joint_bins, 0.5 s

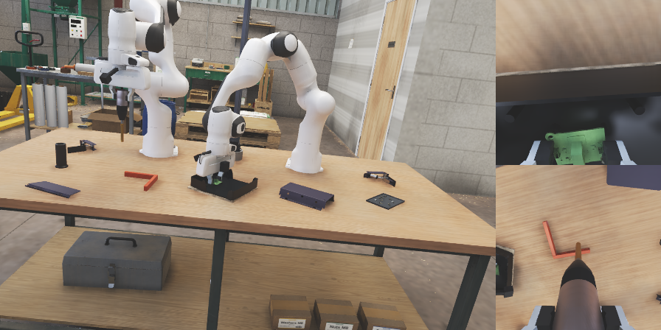R joints 18 -20 -21 139 -8 60 16, 499 -390 329, 0 0 -100, -24 -97 0, 37. L joints 73 34 -22 125 28 25 86, 415 -49 29, 0 0 -100, -84 54 0, 39. Camera 1781 46 527, -95 2 -30, -1 99 10

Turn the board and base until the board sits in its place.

128 128 128 128 128 128 128 86 128 128 128 128 128 128 128 92
